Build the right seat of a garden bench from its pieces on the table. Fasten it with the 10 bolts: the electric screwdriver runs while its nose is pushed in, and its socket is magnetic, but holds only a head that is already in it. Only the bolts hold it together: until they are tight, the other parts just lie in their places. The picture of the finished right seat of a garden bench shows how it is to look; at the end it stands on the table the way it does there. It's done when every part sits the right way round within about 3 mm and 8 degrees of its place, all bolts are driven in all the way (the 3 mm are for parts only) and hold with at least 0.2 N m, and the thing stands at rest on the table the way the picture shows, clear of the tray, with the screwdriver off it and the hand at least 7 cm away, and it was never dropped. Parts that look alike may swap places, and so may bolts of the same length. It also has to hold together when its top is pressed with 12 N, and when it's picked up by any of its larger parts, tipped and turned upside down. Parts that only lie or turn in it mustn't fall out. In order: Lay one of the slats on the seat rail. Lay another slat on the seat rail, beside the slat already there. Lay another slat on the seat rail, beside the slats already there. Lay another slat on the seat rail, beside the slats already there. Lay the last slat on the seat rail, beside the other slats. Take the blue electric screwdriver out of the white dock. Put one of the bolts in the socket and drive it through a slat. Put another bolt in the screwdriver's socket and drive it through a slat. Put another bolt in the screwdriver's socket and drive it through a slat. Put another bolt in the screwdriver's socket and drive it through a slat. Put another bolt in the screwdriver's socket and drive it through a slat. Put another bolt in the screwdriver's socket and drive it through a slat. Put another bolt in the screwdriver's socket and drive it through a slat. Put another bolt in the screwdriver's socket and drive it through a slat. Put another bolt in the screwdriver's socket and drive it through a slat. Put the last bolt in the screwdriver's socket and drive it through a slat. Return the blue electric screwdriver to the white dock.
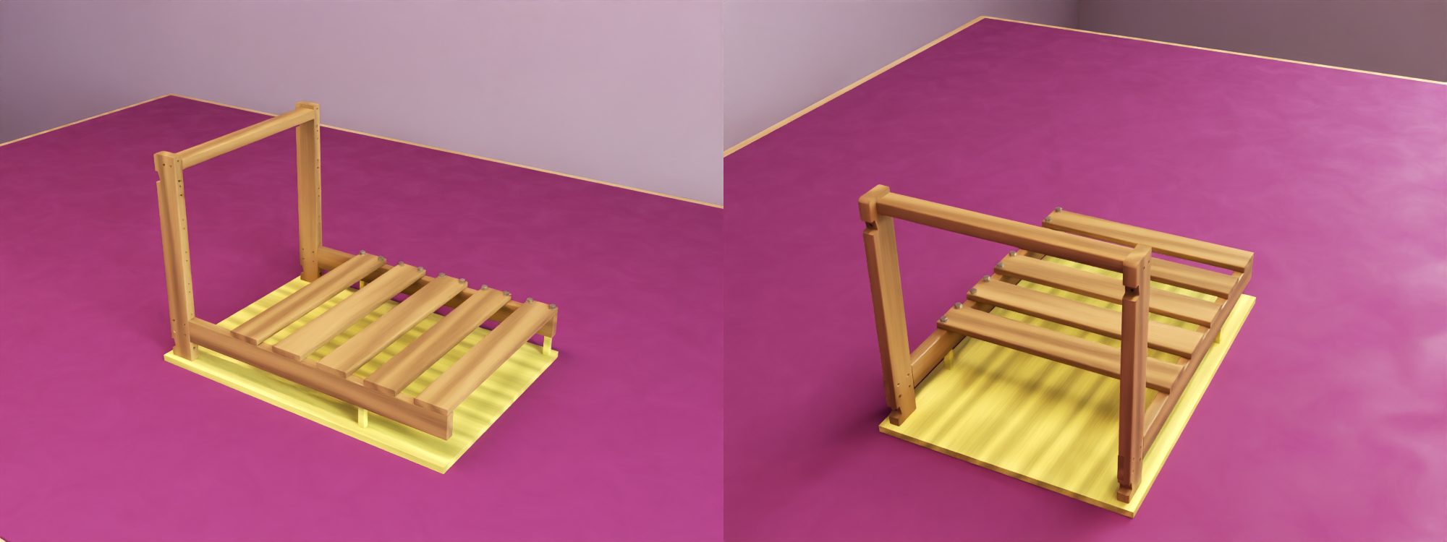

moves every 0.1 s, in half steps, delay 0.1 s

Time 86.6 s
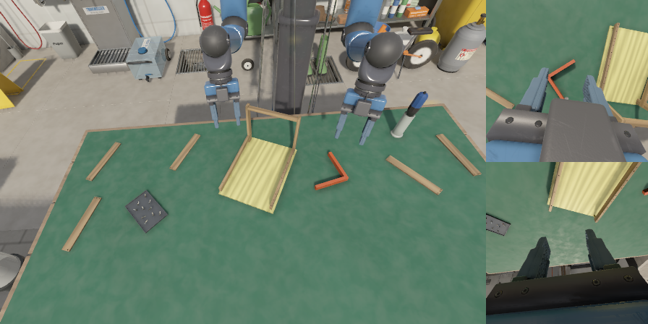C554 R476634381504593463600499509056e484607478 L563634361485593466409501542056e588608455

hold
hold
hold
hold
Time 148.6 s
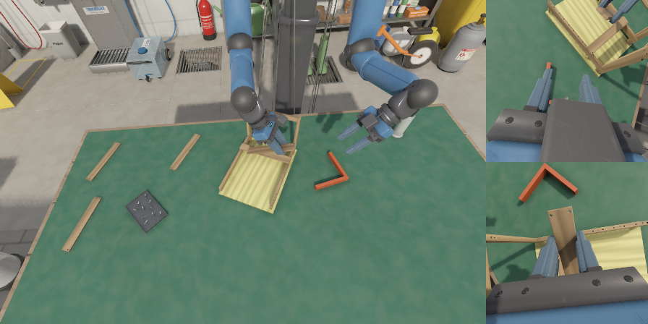C554 R520665378548587488461508408029e488618465 L568652370438577488470491595044e593622455

R477552498514500554500 L555478475490470447500
R479552499513500550500 L557474475489470451500
R484550500510500537500 L550476477492476461500
R491548498505500519500 L535482483493484473500
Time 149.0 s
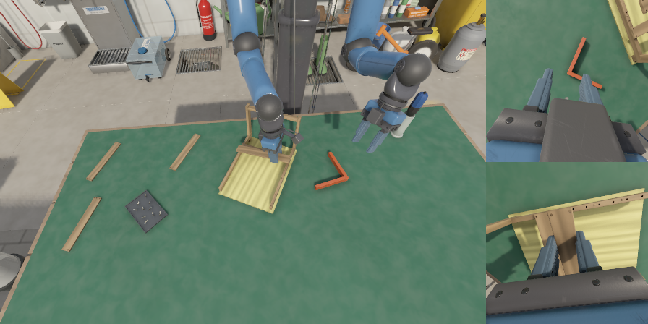C554 R515677378509600499459502409029e494614457 L580647365477593471449513585044e591622455

R496542499 L520490491496492485500
R498532501
R500518500
R500506500
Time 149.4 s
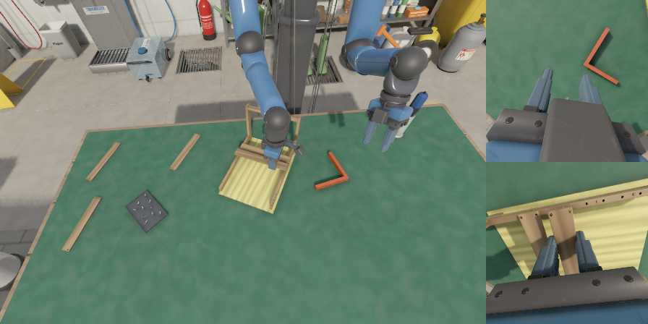C554 R514686378500600501459501409029e496612454 L585645362492594467445523580044e591622454

hold
R501500502
hold
hold
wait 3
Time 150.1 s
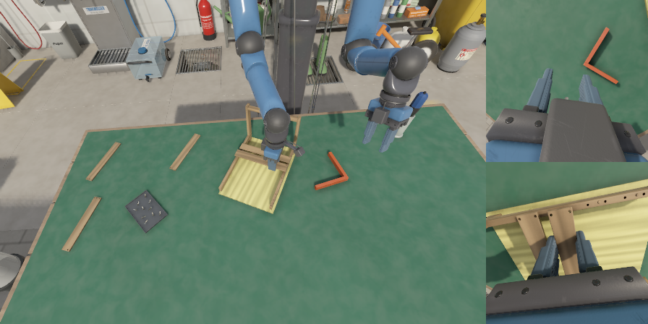C554 R514687378500600501459501409029e496612454 L585645362491594467445523580044e591622454

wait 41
R500504500
R500510500500498500500
R500512500
R498510501
R498508501
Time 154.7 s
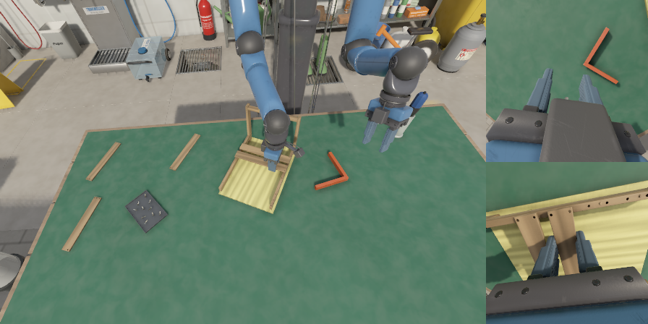C554 R514689378500600501460501408029e496612453 L585645362491594467445523580044e591622454

R500508500
R502506499
R502506501498502499500
R501508504499504498500
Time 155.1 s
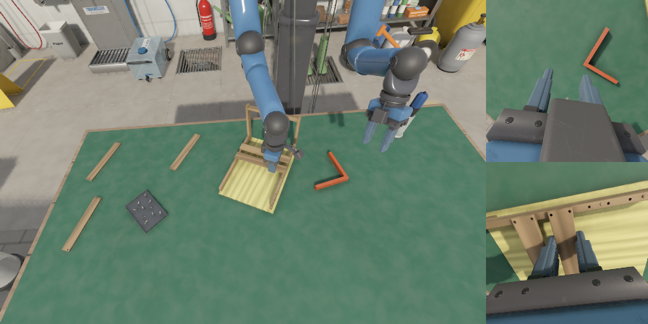C554 R514690378500600501460501409029e497611453 L585645362491594467445523580044e591622454

hold
hold
hold
hold
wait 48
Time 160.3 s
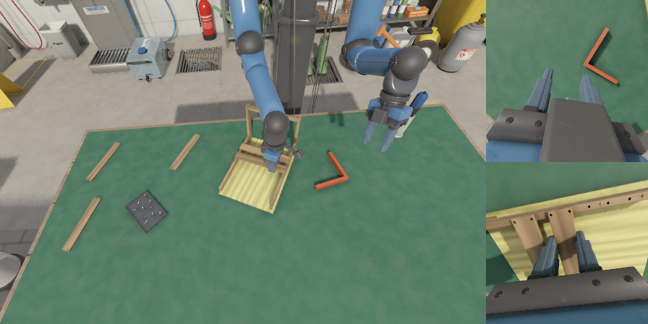C554 R514690378501600500459500409029e496612453 L585645362491594467445523580044e591622454

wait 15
R501506502
R501502502500500500500
R501498502500500500514
R500498500500500500509
R500498500
hold
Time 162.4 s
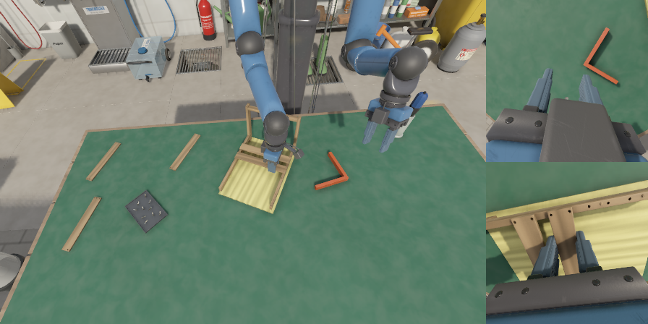C554 R514690378500600500459500409029e496612453 L585645362491594467445523580044e591622454

hold
hold
R500498500
R500490500
R498478501
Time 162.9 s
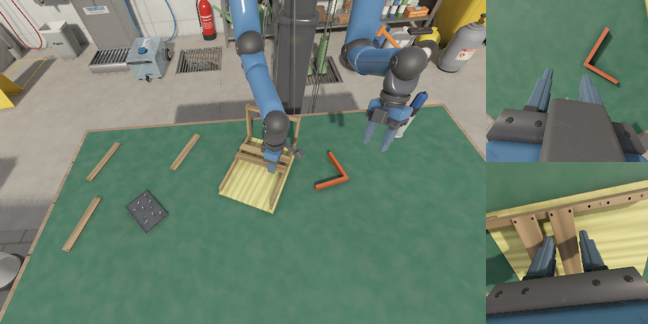C554 R514690378500600500459500409038e496612453 L585645362491594467445523580044e591622454

R498466501
R497458503500498500518
R484460508500494500500
R464468514500488500500
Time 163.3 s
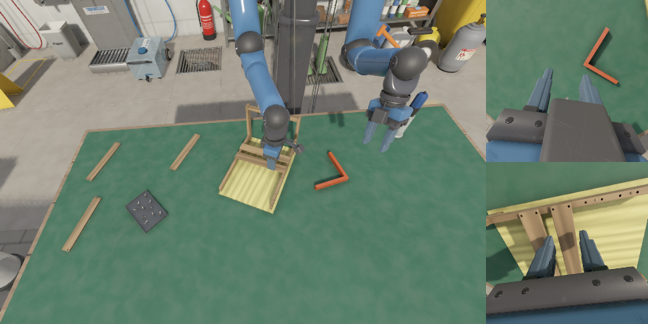C554 R513683378501600500460500409038e496613455 L585645362491594467445523580044e591622454

R440482522500478500500
R417496530501468502500
R405500533501460502500
R403498534500456500500
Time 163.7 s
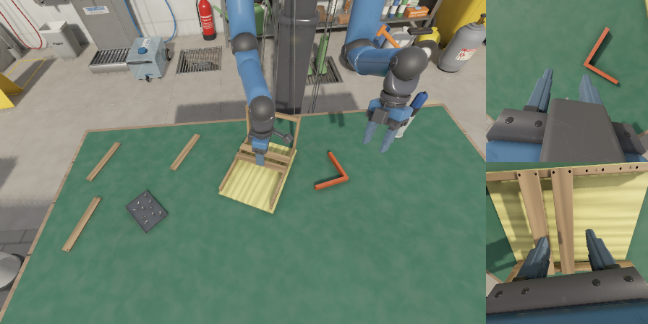C554 R501679382500600500475500403056e491616462 L585645362491594467445523580044e591622454

R402496536502452499500
R402496538502448501500
R404498537501446502500
R404500537501444502500
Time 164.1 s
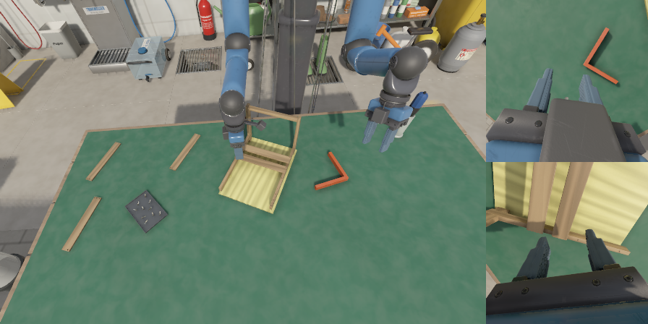C554 R479678390501600500512500401056e485619470 L585645362491594467445523580044e591622454

R404502536501444502500
R404502536501444502500
R406500535501446502500
R406500535501448502500
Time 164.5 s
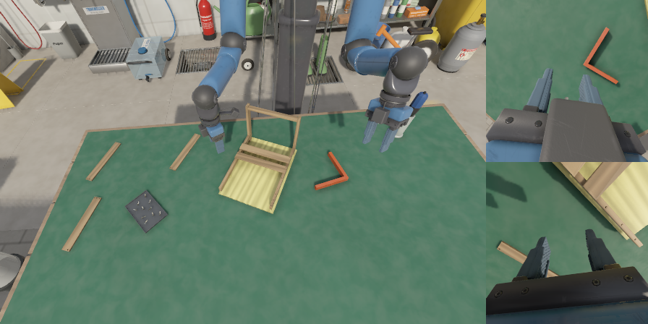C554 R458678398501600500552499414056e480620475 L585645362491594467445523580044e591622454

R405500533500450500500
R405498531500452500500
R405498531501458502500
R411502530501464502500
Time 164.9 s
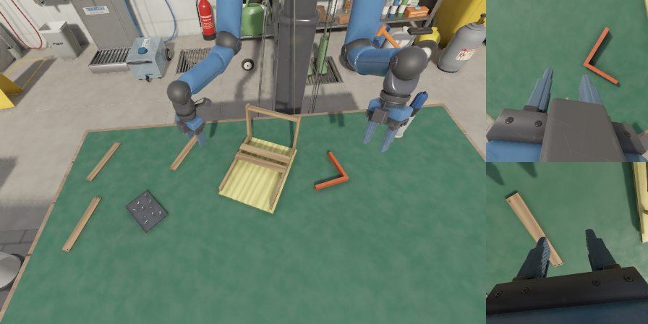C554 R437678406502600499580498440056e475620476 L585645362491594467445523580044e591622454

R432514524501474502500
R458522515501486502500
R481528507501494502500
R495524503
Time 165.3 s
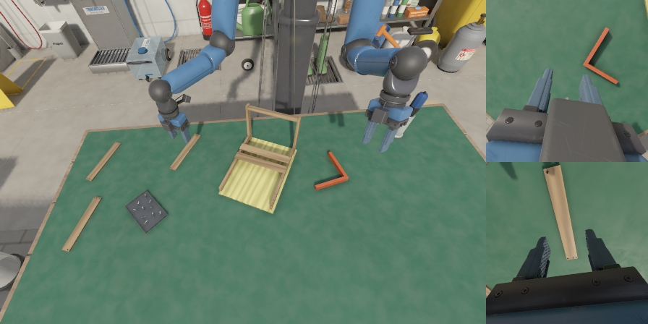C554 R422681411501600500590499457056e470619475 L585645362491594467445523580044e591622454

hold
R502502499
hold
hold
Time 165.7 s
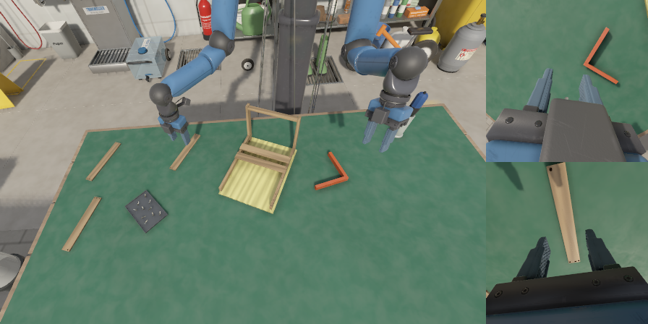C554 R421684411501600500591499458056e470619475 L585645362491594467445523580044e591622454

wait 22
R500500500500500500494
R500508500
R500520500
R500536500500500500504
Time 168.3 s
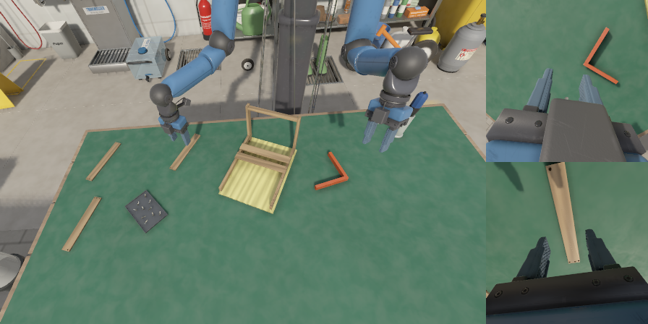C554 R421685411501600500591499458056e470619474 L585645362491594467445523580044e591622454

R500550500
R500552500
R500546500
R500536500
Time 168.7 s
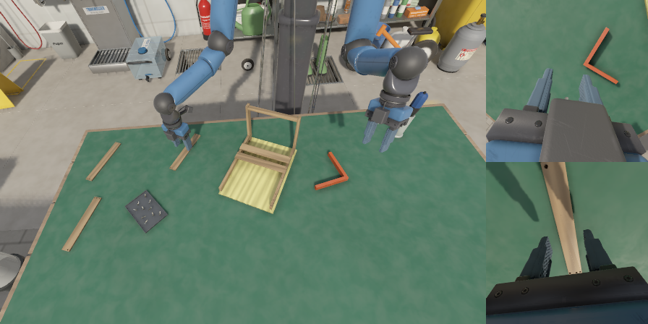C554 R421695411501600500591499458050e469618473 L585645362491594467445523580044e591622454

R500528500
R500516500
R501506502
hold
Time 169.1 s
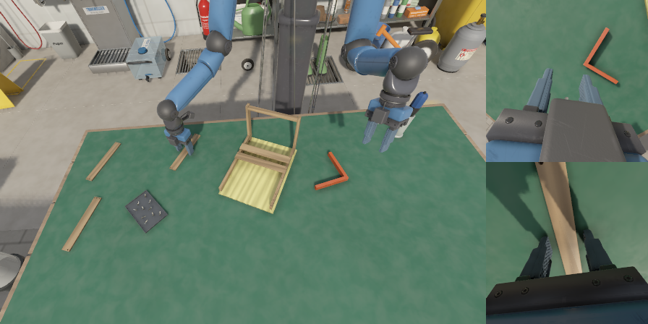C554 R421701411501600500591499458050e468617471 L585645362491594467445523580044e591622454

R501500502500500500460
R500500500500500500460
R502500499500500500460
hold
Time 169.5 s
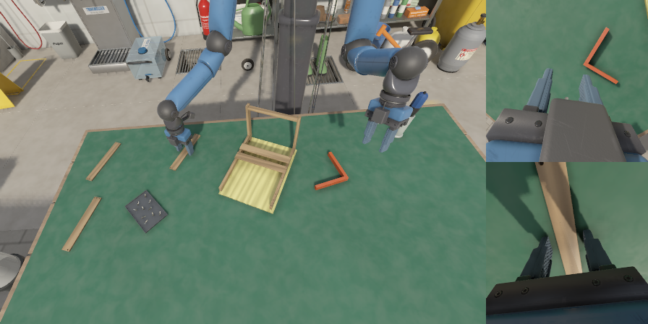C554 R421701411501600500591499458042e468617472 L585645362491594467445523580044e591622454

R500498500502500499465
hold
hold
hold
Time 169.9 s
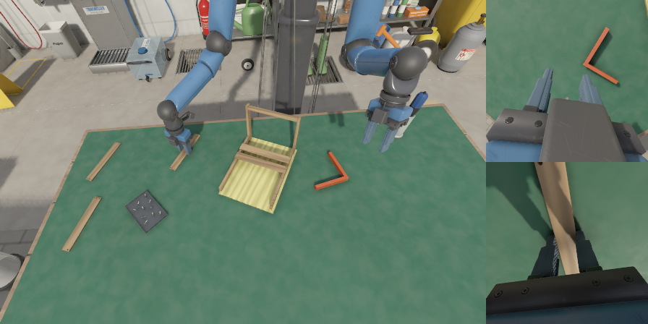C554 R421701411501600500591499458029e467617471 L585645362491594467445523580044e591622454

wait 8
L500498500500500500505
R501494502 L492500502501502502500
R500486500 L481502505502506506500
R500474500 L457504511503516512500
R500464500 L436506517503524518505
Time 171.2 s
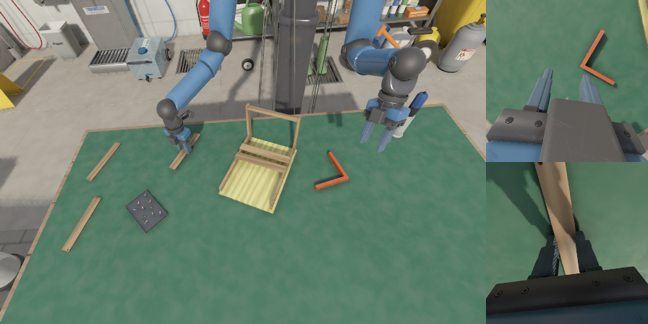C554 R421699411501600500591499458029e468618472 L582645363487594468447521582049e591622454

R514458496498502494500 L417508522503534526497
R533454491496506486500 L405508525503542534500
R555450488495514474500 L403508525500546539500
R574446483494522462500 L407506522496546540507
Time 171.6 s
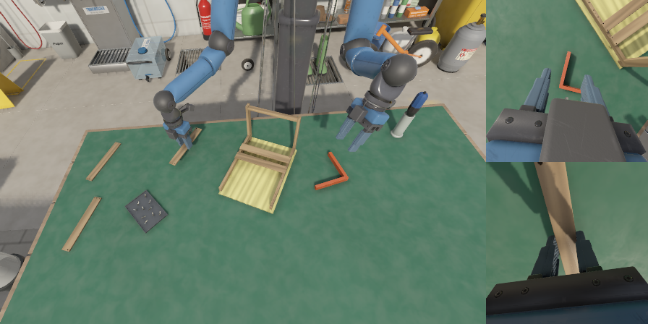C554 R427690410508600498589492454029e470618474 L563647368460589478469510595049e590622455

R581444479494526454500 L413504523495544543500
R582444481495526448500 L417502524491544544500
R579442479496526445500 L419500523489542546500
R577442478500526444500 L419500523487540547500
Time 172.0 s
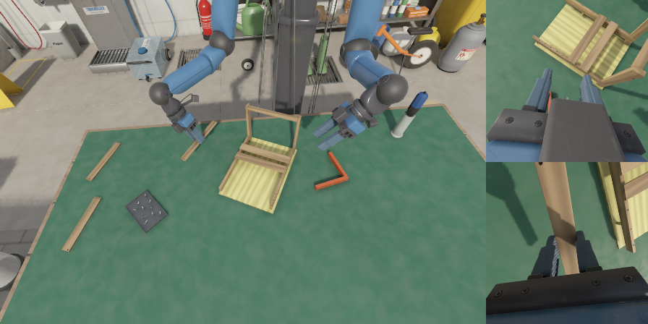C554 R444677406540591490570462440029e470619475 L544648373429570493500510599046e590622455

R575442480504524443500 L419500523484536548500
R574444483504522443500 L421500523484534550500
R572444483506520443500 L419500523482532550500
R572442483510520442500 L415500524480528551500
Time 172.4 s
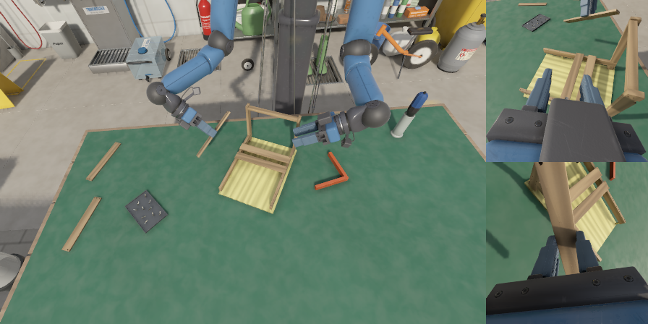C554 R461665402571568482538441429029e469619474 L526648378409540510521525594046e589621452

R570440482511516441500 L412500525482524550500
R569440480511514441500 L410500526482522548500
R573436479511512441500 L415500524485514539500
R576434482512508443500 L426502519490508525500
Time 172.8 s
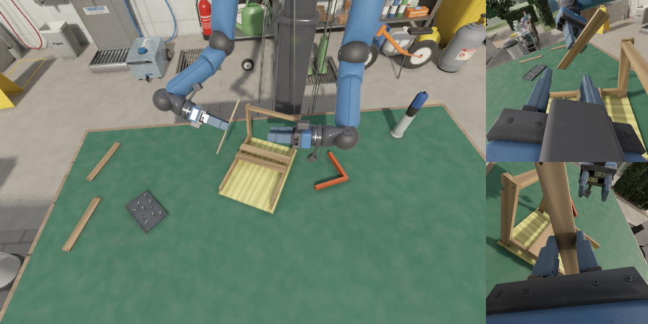C554 R476651397591534477503439421029e470619474 L506648384403507524525546585046e585619444

R570436484512506451500 L446502514495504512500
R560444486510504460500 L465500509
R545458490505502472500 L483500505
R528474497504502482500
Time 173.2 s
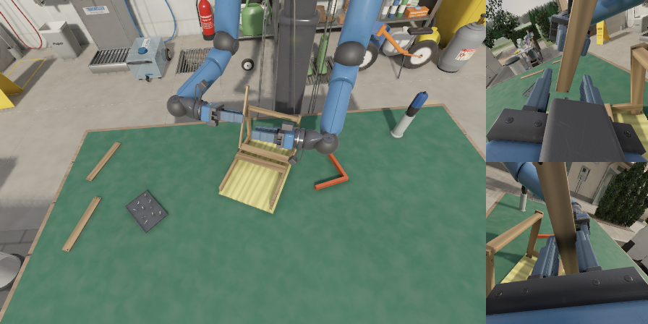C554 R491638394597504475481448417029e474620476 L496648386404500526523551583046e580617440

R514488498
R504496499
hold
hold
hold
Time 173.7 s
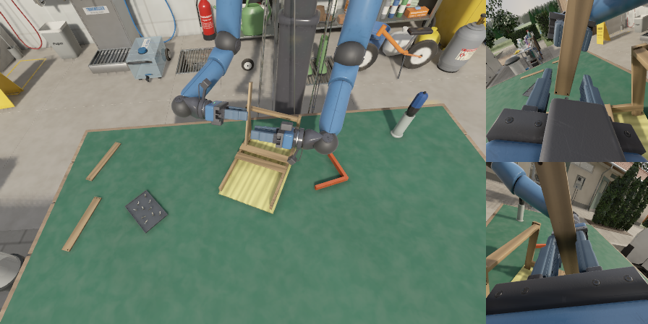C554 R493636394597500475478450416029e475620477 L495648386404500526523551583046e579617440

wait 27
L494500502
L483500505
L475498507501500502500
L473498507
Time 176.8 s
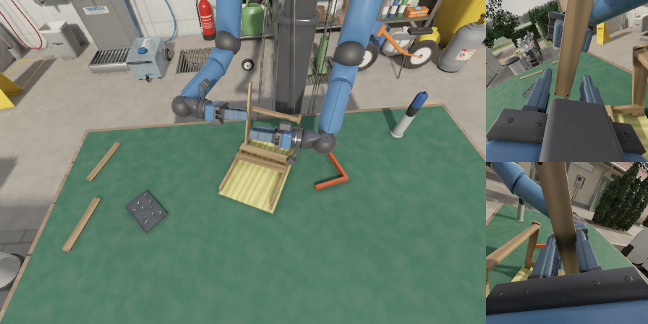C554 R493636394597500475478450416029e475620477 L494648387404500526523551583046e579617440

L479498506500500500460
L490500503500500500460
L498500501500500500460
hold
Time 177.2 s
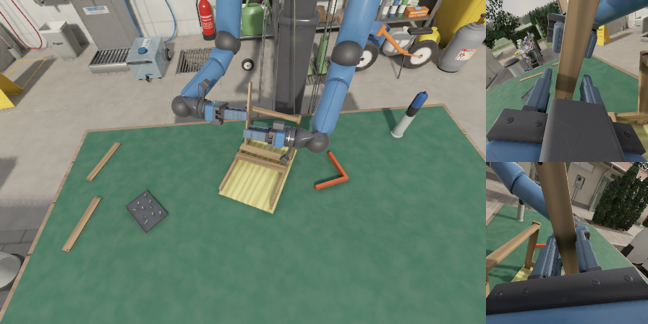C554 R493636394597500475478450416029e475620477 L489648388404499526522551583046e577617439

hold
L500498500500500500469
hold
hold
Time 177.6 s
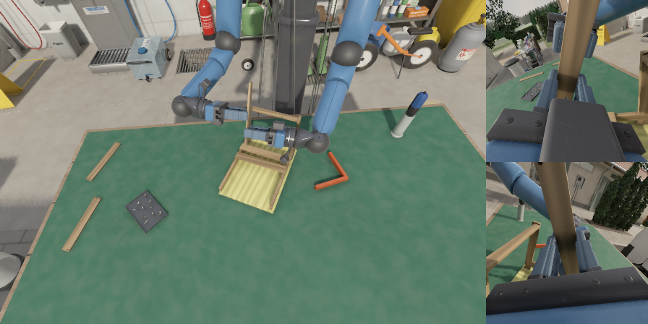C554 R493636394597500475478450416029e475620477 L489648388404499526522551583029e577617439

R500500500500500500515
hold
hold
hold
R496498501 L504500501
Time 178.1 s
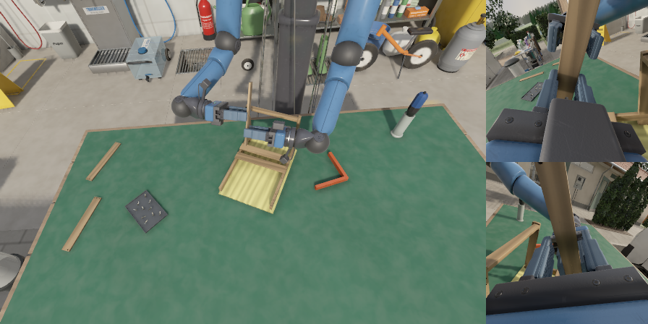C554 R493636394597500475478450416044e475620477 L489648388404499526522551583029e577617439

R488498503 L512500499
R477500506 L519504495499500498500
R468500511 L524508490500500494500
R459500511497500505500 L523516486500500484500
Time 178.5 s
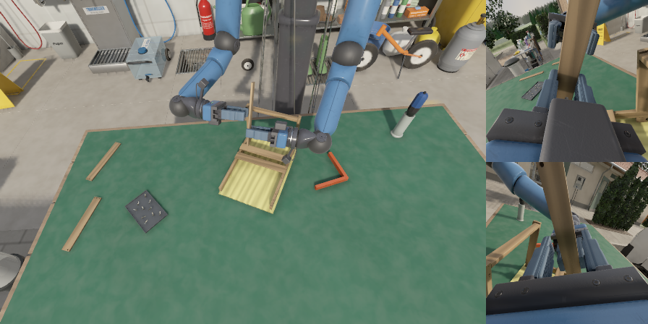C554 R490636394597500475478450416044e474620476 L492648387404500526523551583029e578617439

R454502508494504516500 L518532481499500465500
R452506504489508530500 L513542478497498449500
R451510503485510545500 L513544478497496443500
R453512502484510556500 L513542480497494441500
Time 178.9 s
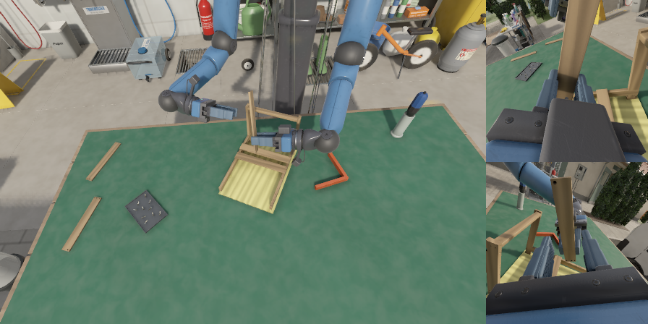C554 R480637396595510471482444419044e472620476 L496655383406524526534544583029e579617439

R453512504482508558500 L515540479497494441500
R453512504483504560500 L517540479496492439500
R455512501485502562500 L517538479494492439500
R457512501487500561500 L519534476493490440500
